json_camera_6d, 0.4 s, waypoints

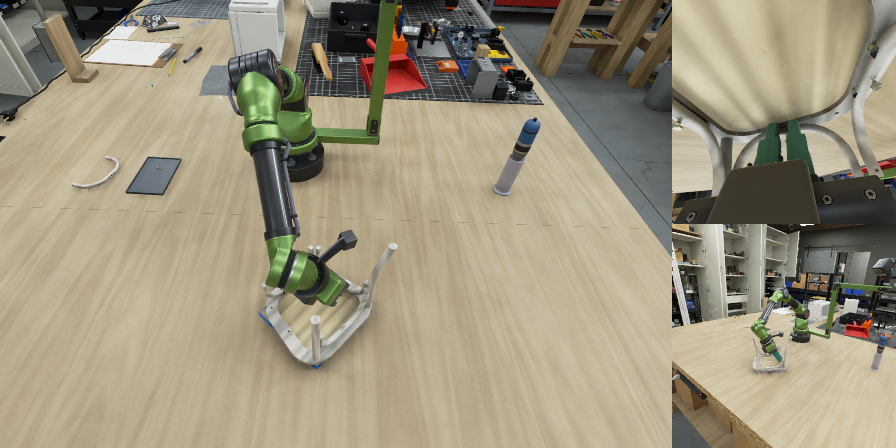R 0 119 726, 32 25 91, -74 -53 41, 11. Camera 656, 3 -68 -73
{"arm": {"position": [0.000, 0.119, 0.726], "rotation": [-0.588, 0.809, -0.009, -0.741, -0.534, 0.407], "gripper": 0.011}}

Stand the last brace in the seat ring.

{"arm": {"position": [-0.022, 0.091, 0.676], "rotation": [-0.586, 0.810, -0.019, -0.742, -0.527, 0.415], "gripper": 0.026}}
